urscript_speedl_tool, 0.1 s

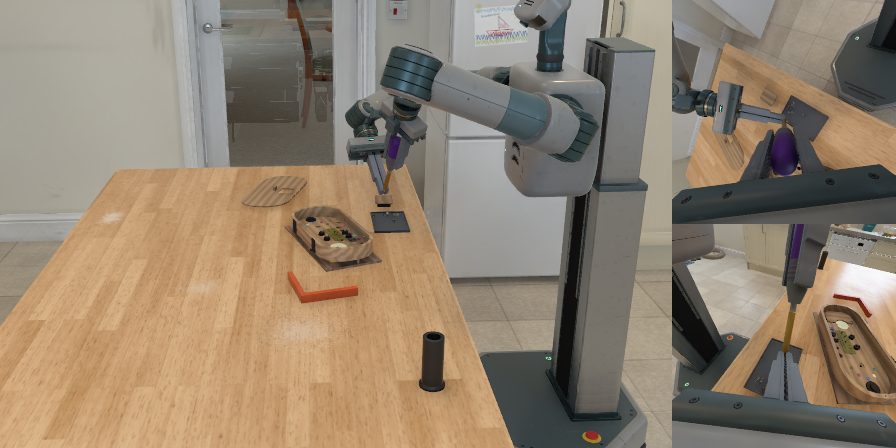R 123 711 2097, 22 62 -75, -96 0 -29, 2. L 145 604 2025, -12 86 49, 59 46 -66, 34. Base. Camera 1562, 0 36 93, 100 1 0

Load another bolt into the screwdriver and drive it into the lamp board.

speedl(in_tool([0.000, 0.000, 0.000, 0.00, 0.00, 0.00]), a=5) # right
rq_move(249) # right
speedl(in_tool([0.002, 0.008, -0.015, 0.00, 0.00, 0.00]), a=5) # left
rq_move(206) # left
set_base([0.000, 0.000, 0.00])
